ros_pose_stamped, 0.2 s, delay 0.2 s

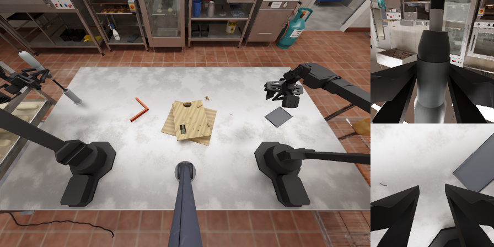R 337 -442 921, 17 -3 -99, -18 -98 0, 30. L 460 721 1004, 91 -42 0, 42 91 0, 29. Head 0 60. Camera -93 0 1412, 50 0 -87, 0 -100 0
right_pose: {position: {x: 0.3365, y: -0.4417, z: 0.9211}, orientation: {x: 0.993, y: -0.088, z: 0.084, w: 0.006}}
right_gripper: {position: 0.0300}
left_pose: {position: {x: 0.4597, y: 0.7210, z: 1.0045}, orientation: {x: 0.152, y: 0.690, z: -0.153, w: 0.691}}
left_gripper: {position: 0.0294}
head: {pan: 0.001, tilt: 1.046}

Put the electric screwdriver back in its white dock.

right_pose: {position: {x: 0.3366, y: -0.4418, z: 0.9211}, orientation: {x: 0.993, y: -0.088, z: 0.085, w: 0.006}}
left_pose: {position: {x: 0.4614, y: 0.7214, z: 0.9518}, orientation: {x: 0.153, y: 0.690, z: -0.150, w: 0.692}}
left_gripper: {position: 0.0194}
